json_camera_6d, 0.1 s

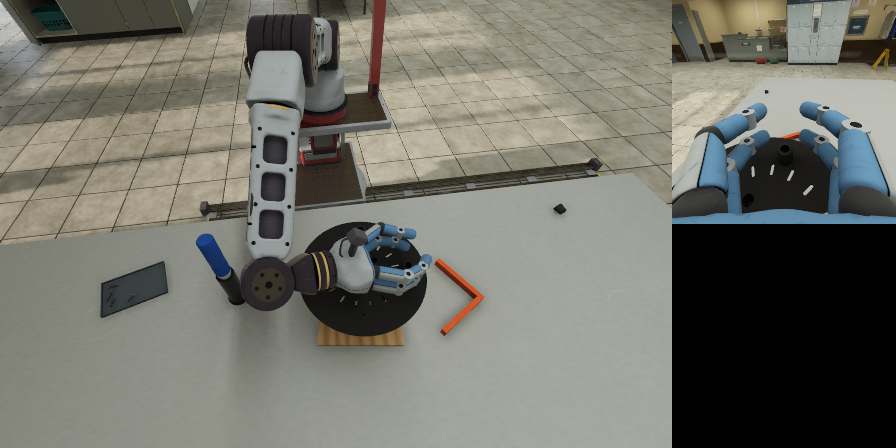R 133 51 531, 94 -13 31, 30 75 -59, 36, tips 18 -26 146, 18 26 147, -18 26 147, -18 -26 147. Base. Camera 672, -3 -62 -78
{"arm": {"position": [0.133, 0.051, 0.531], "rotation": [0.151, -0.650, -0.745, 0.300, 0.748, -0.592], "gripper": 0.036, "thumb": [0.018, -0.026, 0.146], "index": [0.018, 0.026, 0.147], "middle": [-0.018, 0.026, 0.147], "ring": [-0.018, -0.026, 0.147]}, "base": [0.000, 0.000, 0.000]}

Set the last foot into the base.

{"arm": {"position": [0.133, 0.050, 0.529], "rotation": [0.151, -0.650, -0.745, 0.300, 0.748, -0.591], "gripper": 0.036, "thumb": [0.018, -0.026, 0.146], "index": [0.018, 0.026, 0.147], "middle": [-0.018, 0.026, 0.147], "ring": [-0.018, -0.026, 0.147]}, "base": [0.000, 0.000, 0.000]}
